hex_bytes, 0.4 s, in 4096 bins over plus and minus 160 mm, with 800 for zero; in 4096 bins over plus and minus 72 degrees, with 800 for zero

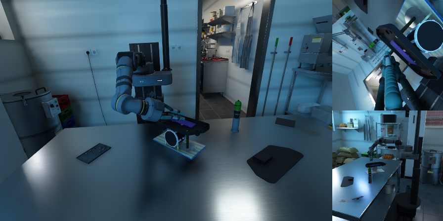R 59 324 719, 81 42 41, -34 91 -24, 12. Base. Camera 512, -2 37 93, 100 5 0

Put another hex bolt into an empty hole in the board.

94072AAEB8DF80C84DF24800800800
